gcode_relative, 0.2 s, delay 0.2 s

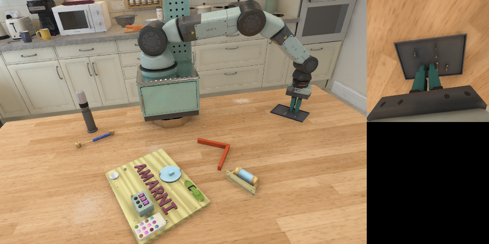R 90 584 16, 0 0 -100, -72 -69 0, 11. Camera 945 -31 575, -84 8 -54, 13 99 -7

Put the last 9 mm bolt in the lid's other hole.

G91 G1 X0.0 Y-0.9 Z0.5 A0.0 B0.0 C0.0 S0.0
